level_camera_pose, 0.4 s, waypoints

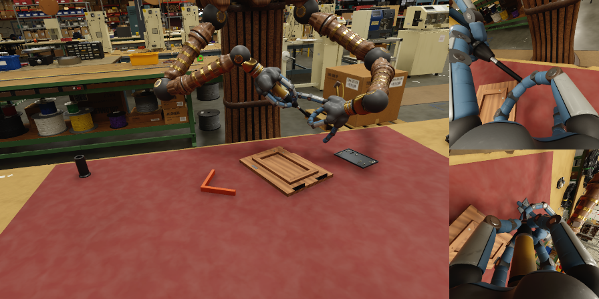R 261 349 1143, 73 68 -4, 43 -52 -74, 24, tips 0 -22 178, 24 -3 178, 3 22 178, -20 3 178. L 351 434 1137, -60 44 67, 57 -35 74, 0, tips 0 8 162, 131 0 169, -1 -8 162, -130 0 169. Base. Camera 589, -2 44 90, 100 5 0
R565587536573568496543448426024t500500500i500500500m500500500r500500500 L588608534440544567557465574000t500500500i500500500m500500500r500500500 B500500500

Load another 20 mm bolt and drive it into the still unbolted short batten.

R565587536573568496543449426010t500527483i462499473m499464475r537499474 L587608534t500498499m501501499r499500500
